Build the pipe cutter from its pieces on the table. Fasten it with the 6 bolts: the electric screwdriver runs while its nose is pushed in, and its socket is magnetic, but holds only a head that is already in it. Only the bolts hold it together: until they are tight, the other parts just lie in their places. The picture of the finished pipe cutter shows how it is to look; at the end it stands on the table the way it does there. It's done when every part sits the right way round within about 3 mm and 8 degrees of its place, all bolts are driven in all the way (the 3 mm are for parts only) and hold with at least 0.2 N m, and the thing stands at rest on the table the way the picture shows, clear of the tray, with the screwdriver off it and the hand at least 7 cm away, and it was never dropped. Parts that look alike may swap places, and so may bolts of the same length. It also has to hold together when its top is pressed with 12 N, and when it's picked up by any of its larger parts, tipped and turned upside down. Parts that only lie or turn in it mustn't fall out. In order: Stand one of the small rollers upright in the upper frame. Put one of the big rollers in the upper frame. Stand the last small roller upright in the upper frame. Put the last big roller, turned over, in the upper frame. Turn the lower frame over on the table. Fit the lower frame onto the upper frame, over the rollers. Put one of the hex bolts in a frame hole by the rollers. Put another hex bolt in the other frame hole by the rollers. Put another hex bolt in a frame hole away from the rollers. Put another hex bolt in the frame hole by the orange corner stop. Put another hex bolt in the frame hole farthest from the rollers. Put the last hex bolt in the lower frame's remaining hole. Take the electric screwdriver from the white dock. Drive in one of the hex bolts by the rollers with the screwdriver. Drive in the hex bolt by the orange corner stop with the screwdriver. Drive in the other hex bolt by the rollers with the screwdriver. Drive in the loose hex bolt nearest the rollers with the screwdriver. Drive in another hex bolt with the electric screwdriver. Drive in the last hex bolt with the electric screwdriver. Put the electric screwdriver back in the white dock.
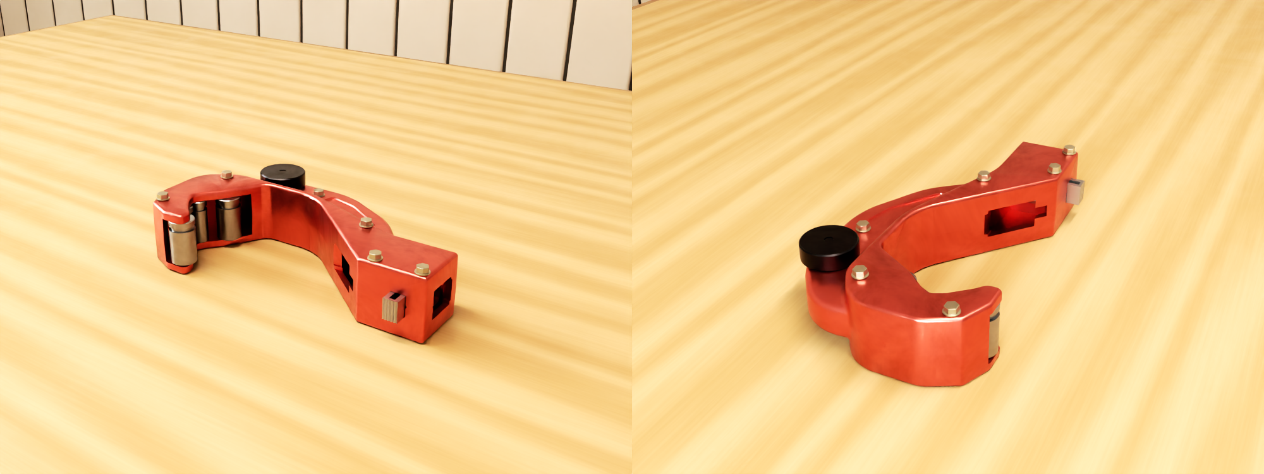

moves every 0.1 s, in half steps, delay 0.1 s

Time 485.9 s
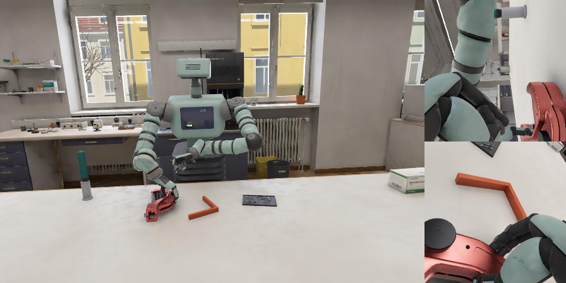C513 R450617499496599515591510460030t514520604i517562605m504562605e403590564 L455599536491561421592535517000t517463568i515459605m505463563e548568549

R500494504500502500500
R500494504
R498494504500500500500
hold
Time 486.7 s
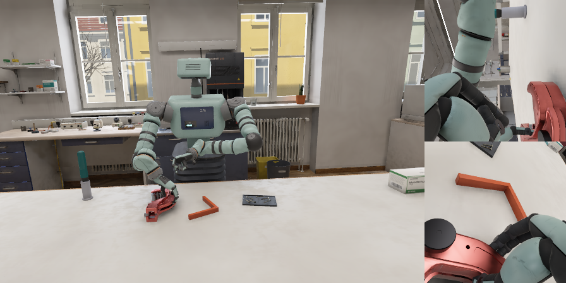C513 R449617499497599515591509459030t514520604i517562605m504562605e403590565 L455599536491561421592535517000t517463568i515459605m505463563e548568549

hold
hold
R500494502
hold
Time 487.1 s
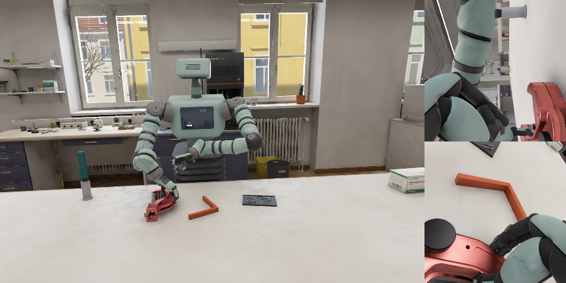C513 R450617499496599515591509459030t514520604i517562605m504562605e403590565 L455599536491561421592535517000t517463568i515459605m505463563e548568549

hold
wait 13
Ri501485496
hold
hold
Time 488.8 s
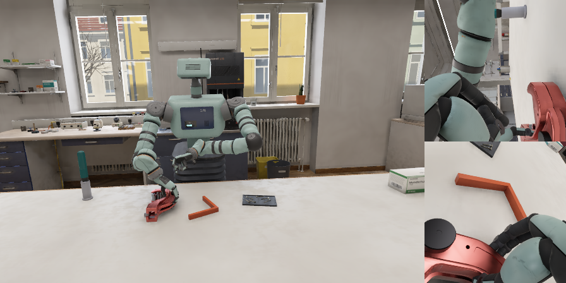C513 R450617499497599515591509459030t514520604i517562605m504562605e403590565 L455599536491561421592535517000t517463568i515459605m505463563e548568549

hold
hold
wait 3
R500492500
R500492498
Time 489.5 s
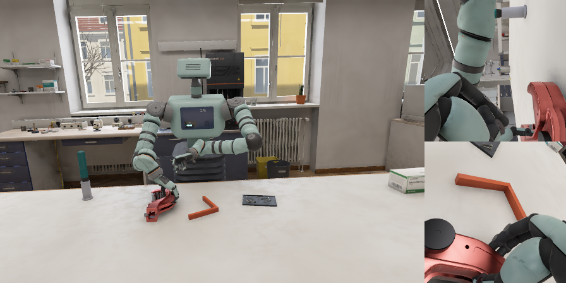C513 R450617499497599515591509459030t514520604i518561605m504562605e403590565 L455599536491561421592535517000t517463568i515459605m505463563e548568549

R500492500502498500500
Re510500497
hold
hold
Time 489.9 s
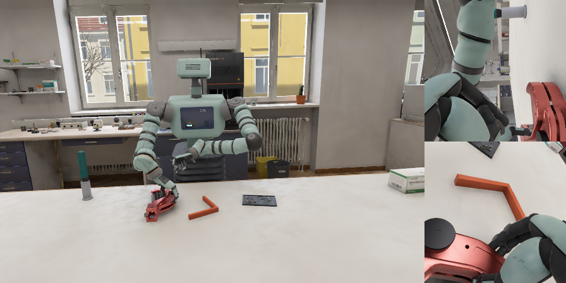C513 R450616498497599515591509460030t514520604i518561605m504562605e404590564 L455599536491561421592535517000t517463568i515459605m505463563e548568549

R500494504
hold
R498496502
R500496500
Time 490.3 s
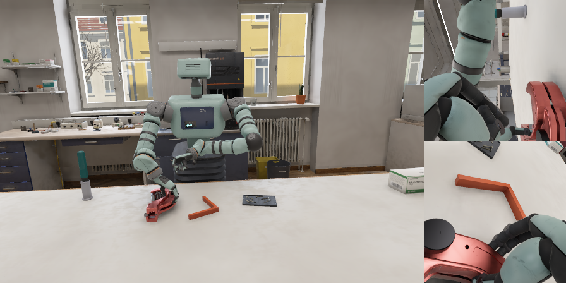C513 R449616499497599515591509460030t514520604i518561605m504562605e404590564 L455599536491561421592535517000t517463568i515459605m505463563e548568549

hold
R502494502
R502494502
hold
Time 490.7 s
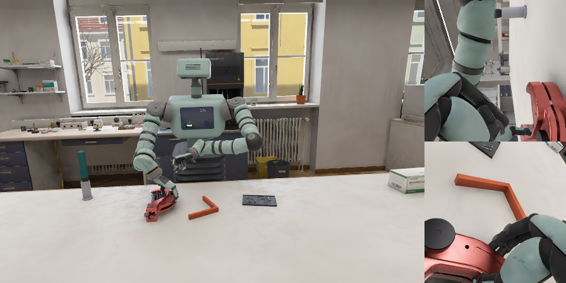C513 R449616498497599515591509460030t514519604i518561605m504562605e404590564 L455599536491561421592535517000t517463568i515459605m505463563e548568549

Rt502522493i499486497
hold
hold
hold
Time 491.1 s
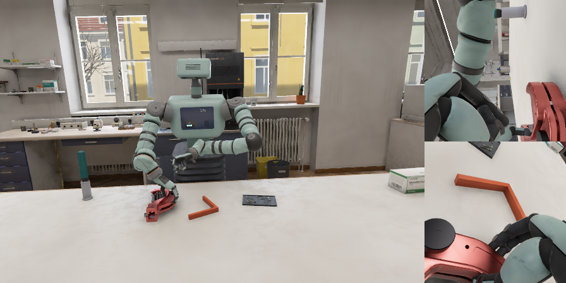C513 R450616498497599515591509460030t514520604i518562605m504562605e404590564 L455599536491561421592535517000t517463568i515459605m505463563e548568549

Rt502521493
hold
Ri499485496
hold
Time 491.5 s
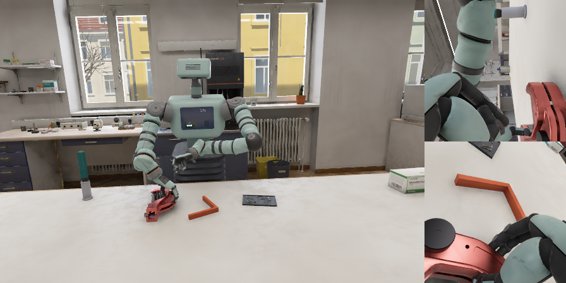C513 R450616498497599515591509460030t514520604i518562605m504562605e404590564 L455599536491561421592535517000t517463568i515459605m505463563e548568549

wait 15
Rm499494499
hold
hold
hold
R502494502502502500500
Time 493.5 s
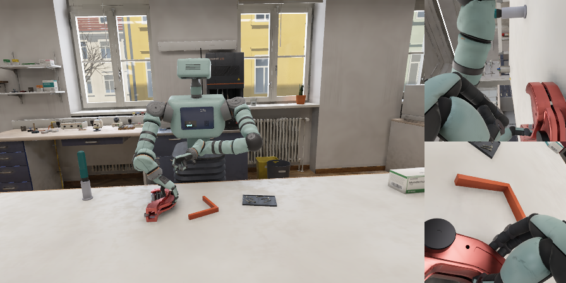C513 R450616498497599515591509460030t514520604i518562605m503562605e404590564 L455599536491561421592535517000t517463568i515459605m505463563e548568549

hold
R504494502
hold
hold
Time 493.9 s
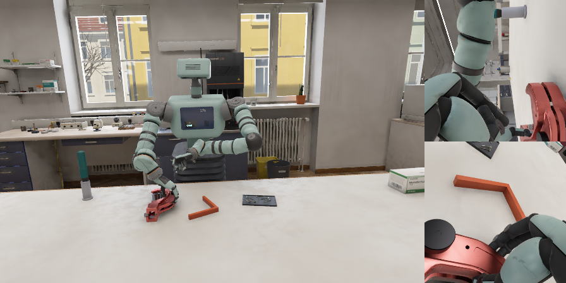C513 R450616498497599516591509459030t514520604i518562605m503562605e404590564 L455599536491561421592535517000t517463568i515459605m505463563e548568549

R500494504
R498494504
R498494502
R498494500
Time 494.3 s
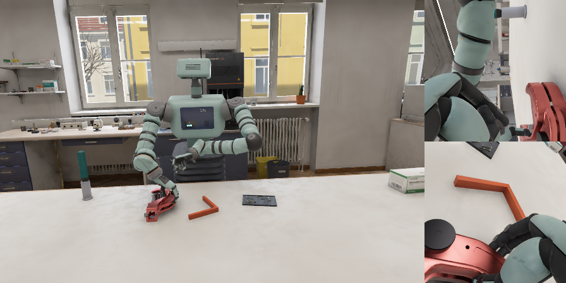C513 R450616499497599516591509459030t514520604i518562605m503562605e404590564 L455599536491561421592535517000t517463568i515459605m505463563e548568549

R500494498
R502494500
hold
hold
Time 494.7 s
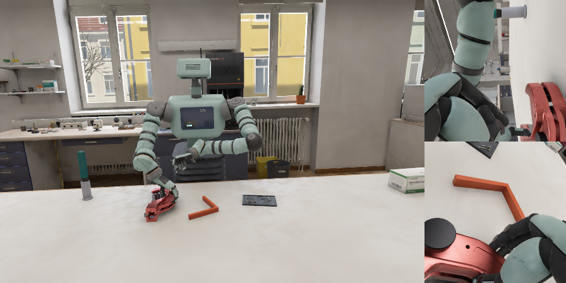C513 R450616498497599516591509459030t514520604i517562605m503562605e404590564 L455599536491561421592535517000t517463568i515459605m505463563e548568549

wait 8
Rm501494498
hold
hold
Rm500494499
hold
hold
hold
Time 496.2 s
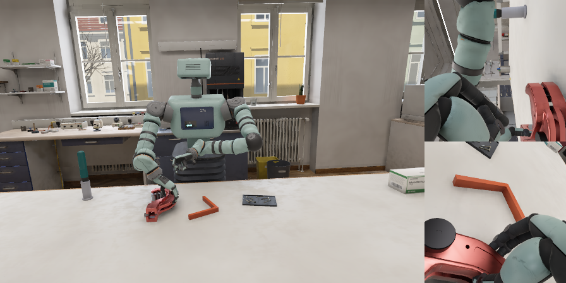C513 R450616498497599516591509459030t514520604i518562605m503562605e404590564 L455599536491561421592535517000t517463568i515459605m505463563e548568549

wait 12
R502494504
R503496506502500500500
R503496506504500500500
Rt502521494
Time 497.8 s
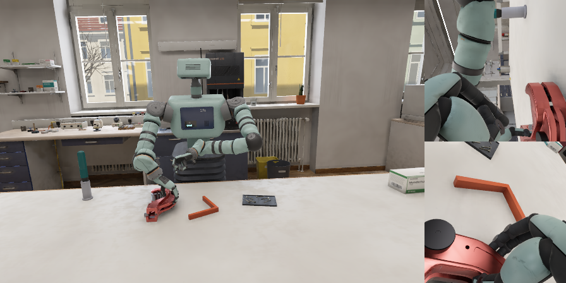C513 R450616499498598517591509459030t514520604i518562605m503563605e404590564 L455599536491561421592535517000t517463568i515459605m505463563e548568549

hold
R500494504500500500500
R501494506
R499496506
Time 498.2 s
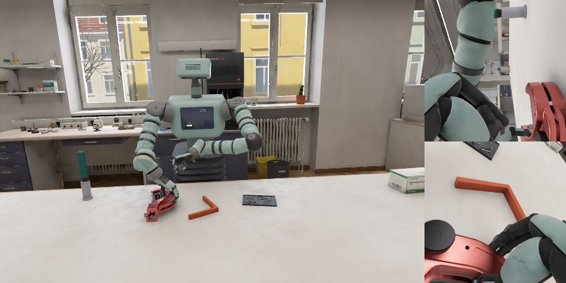C513 R450616499498598518591509460030t513520604i518561605m503563605e404590564 L455599536491561421592535517000t517463568i515459605m505463563e548568549

R498496502
hold
R500494500
hold
hold
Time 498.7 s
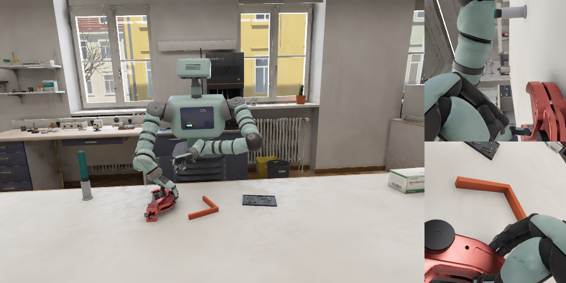C513 R450616499498598518591509460030t513520604i518561605m503562605e404590564 L455599536491561421592535517000t517463568i515459605m505463563e548568549

hold
hold
hold
Rt503521493
hold
hold
hold
hold
hold
Rt503521494
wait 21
R502494500502502500500
R502494498
hold
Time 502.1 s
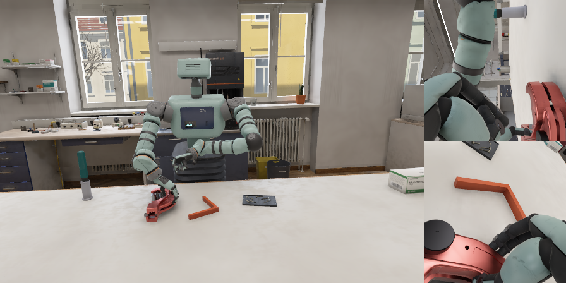C513 R450616499499598519591509459030t514520604i518561605m503562605e404590564 L455599537491561421592535517000t517463568i515459605m505463563e548568549

R502494502
R502494504
R500494504
R498496504
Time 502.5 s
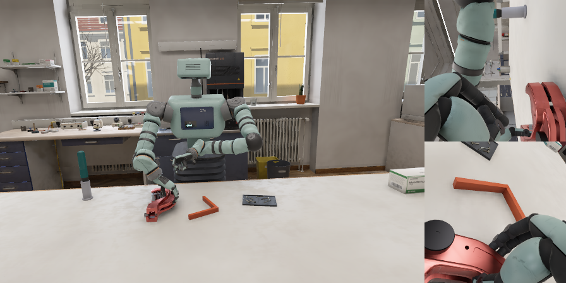C513 R450616499499598519591509459030t514520604i518561605m503562605e404590563 L455599536491561421592535517000t517463568i515459605m505463563e548568549

R498496502
R500494500
hold
R502494502
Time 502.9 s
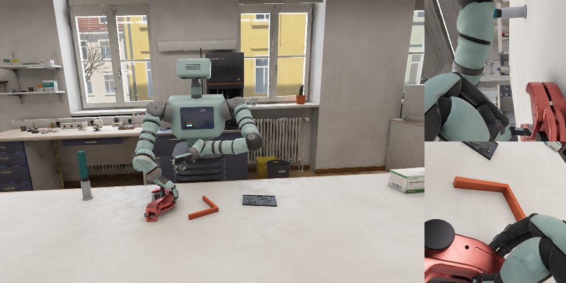C513 R450616498499598519591509459030t514519604i518561605m503562605e404590564 L455599536491561421592535517000t517463568i515459605m505463563e548568549

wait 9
Rm501494498
hold
hold
Rt502521493m500494498
hold
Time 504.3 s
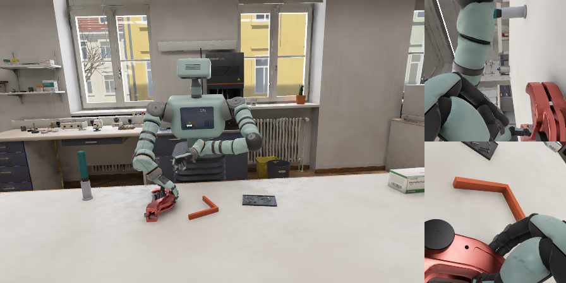C513 R450616498499598519591509459030t514519604i518561605m504562605e404590563 L455599536491561421592535517000t517463568i515459605m505463563e548568549

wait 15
R502496502502500500500
R500496502502500498500
R500496500502500498500
hold
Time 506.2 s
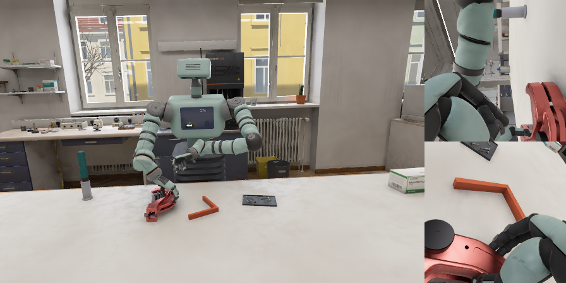C513 R450616498500598519591508459030t514520604i518561605m504562605e404589563 L455599536491561421592535517000t517463568i515459605m505463563e548568549

hold
R500496504
hold
R498494504
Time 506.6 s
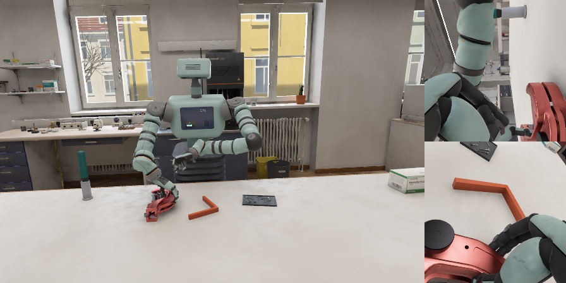C513 R450616498500598520591508459030t514520604i518561605m504562605e404589563 L455599536491561421592535517000t517463568i515459605m505463563e548568549

R496494502
hold
R500494500t502521494
R502494500
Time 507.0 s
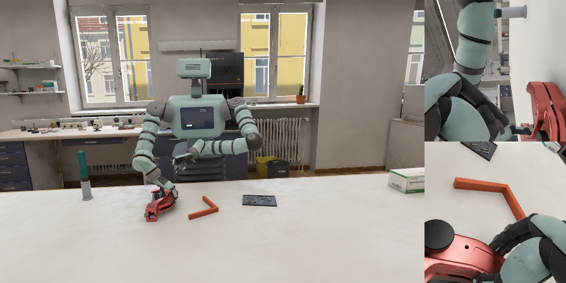C513 R449616499500598520591508459030t514520604i518561605m504562605e404589563 L455599536491561421592535517000t517463568i515459605m505463563e548568549

hold
R502496502
hold
hold
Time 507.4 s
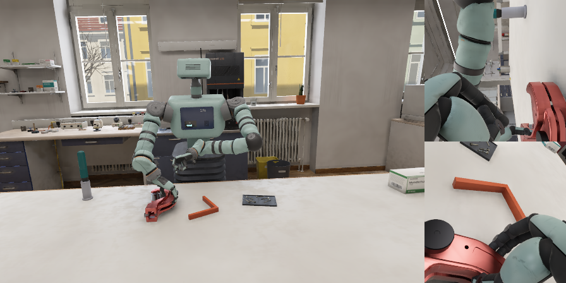C513 R449616498500598520591508459030t514519604i518561605m504562605e404589563 L455599536491561421592535517000t517463568i515459605m505463563e548568549

hold
hold
Rm500495499
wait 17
Rt501521493
hold
hold
hold
hold
R502494502502498500500
hold
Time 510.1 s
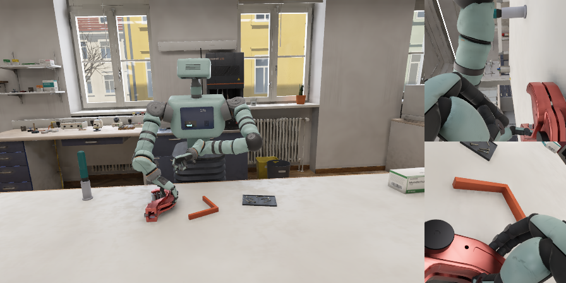C513 R449616498500598520591508459030t514520604i518561605m504562605e404589563 L455599536491561421592535517000t517463568i515459605m505463563e548568549

R500494500502498500500
R500494500502498500500
hold
R502494504
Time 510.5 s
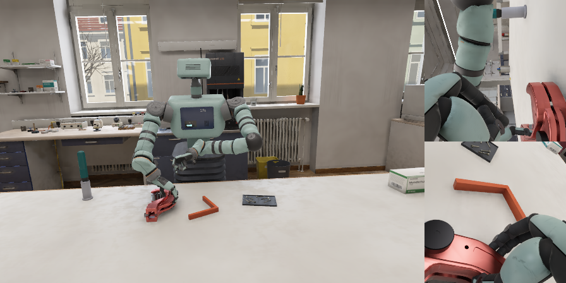C513 R449616498501598522592508461030t514520604i518561605m504562605e404589562 L455599536491561421592535517000t517463568i515459605m505463563e548568549

R500494504t501521494
hold
R498496502
hold
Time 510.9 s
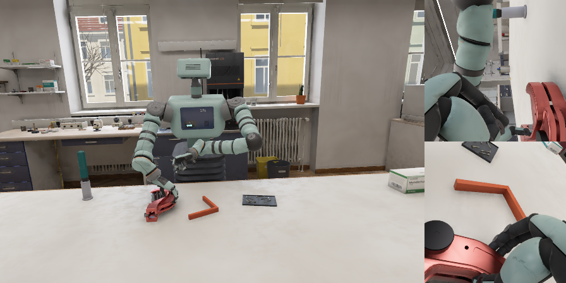C513 R450616498501598522592508461030t514520604i518561605m504562605e404589562 L455599536491561421592535517000t517463568i515459605m505463563e548568549

R500496500
R502496500
R504494502
Rt502522493
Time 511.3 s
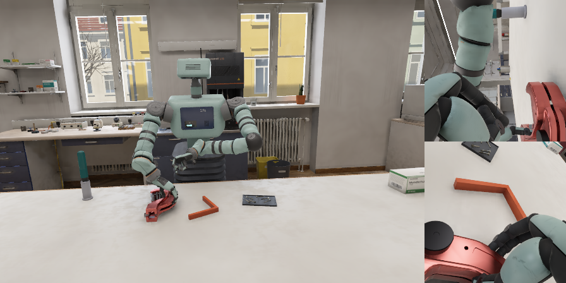C513 R449616498501598522592508461030t514519604i518561605m504562605e404589562 L455599536491561421592535517000t517463568i515459605m505463563e548568549

hold
hold
hold
hold
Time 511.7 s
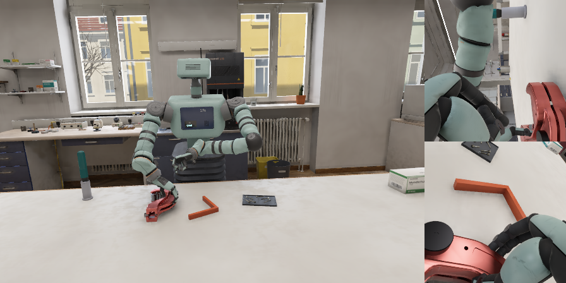C513 R450616498501598522592508461030t514519604i518561605m504562605e404589562 L455599536491561421592535517000t517463568i515459605m505463563e548568549

hold
hold
hold
hold
hold
hold
Rt503522493
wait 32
Rm499495499
hold
hold
hold
hold
hold
hold
hold
hold
hold
hold
hold
hold
Rm501495499
hold
hold
hold
hold
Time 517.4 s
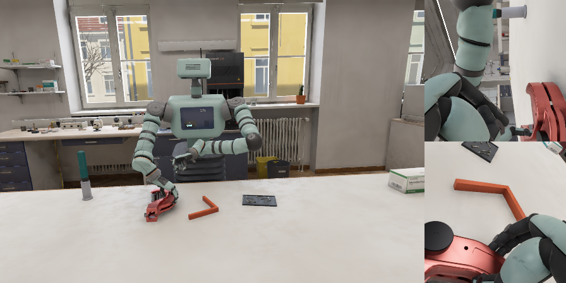C513 R450616498501598522592508461030t514519604i518562605m504562605e404589562 L455599536491561421592535517000t517463568i515459605m505463563e548568549

hold
hold
hold
hold
hold
hold
hold
hold
hold
hold
hold
hold
hold
hold
hold
hold
hold
hold
hold
hold
Rt503522493
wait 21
Rt504522493
hold
hold
hold
Rt503522493
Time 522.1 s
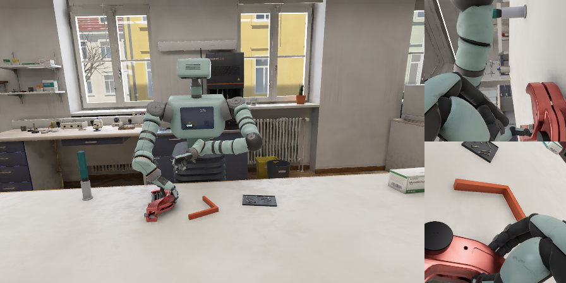C513 R450616498501598522592508461030t515519604i518562605m504562605e404589562 L455599536491561421592535517000t517463568i515459605m505463563e548568549

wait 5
Rt502522493
hold
hold
hold
R500496502502500500500
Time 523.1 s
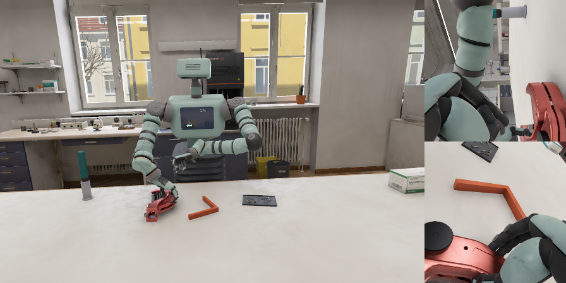C513 R450616498501598522592508461030t514519604i518562605m504562605e404589562 L455599536491561421592535517000t517463568i515459605m505463563e548568549

hold
R500496500
hold
R502496502502502502500
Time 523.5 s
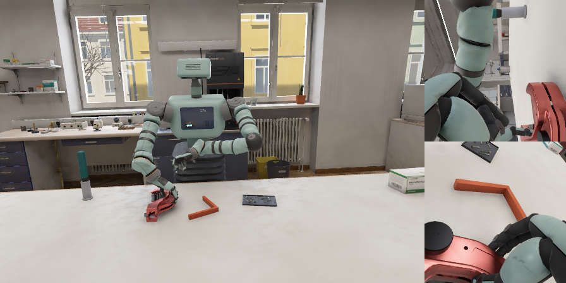C513 R450616498501597523592508461030t514519604i518562605m504562605e404588562 L455599536491561421592535517000t517463568i515459605m505463563e548568549

hold
R500496502
hold
hold
